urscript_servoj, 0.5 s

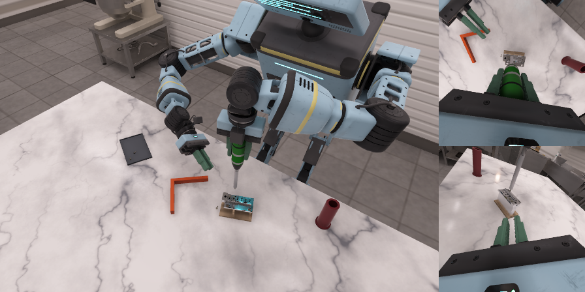R joints 78 56 -67 109 118 -25 88, 519 -116 92, 32 89 -34, 85 -10 52, 12. L joints 129 9 -81 76 -83 102 -94, 539 8 252, -1 -1 -100, -31 95 -1, 35. Torso joints 366. Base. Camera 990 261 798, -58 -40 -71, -58 81 1
servoj([1.3540, 0.9791, -1.1710, 1.8986, 2.0537, -0.4373, 1.5390]) # right
rq_move(226) # right
servoj([2.2485, 0.1627, -1.4147, 1.3261, -1.4557, 1.7799, -1.6387]) # left
rq_move(174) # left
set_torso([0.366])
set_base([0.000, 0.000, 0.0000])

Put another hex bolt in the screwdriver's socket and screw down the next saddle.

servoj([1.4111, 1.0331, -1.1250, 1.8585, 1.9118, -0.6440, 1.0334]) # right
servoj([2.2222, 0.2056, -1.4278, 1.3438, -1.4769, 1.7623, -1.6705]) # left
rq_move(255) # left
set_base([0.000, 0.000, -0.0001])
